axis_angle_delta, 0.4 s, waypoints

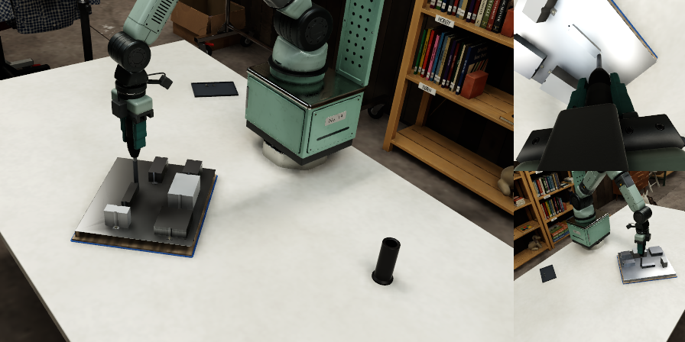R 484 -58 929, 0 0 -100, 15 -99 0, 33. Camera 1040 1033 1687, -54 -62 -57, -78 62 7

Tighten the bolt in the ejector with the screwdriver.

position: -2.6 -1.5 3.1; rotation: 0.01 0.00 -1.00 15.3; gripper: 0.0
